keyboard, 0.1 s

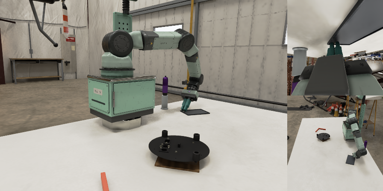R 251 310 1220, -40 77 -50, 77 -1 -64, 6. Camera 1091, 0 19 98, 100 -2 0

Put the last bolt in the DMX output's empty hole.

> r2 x6
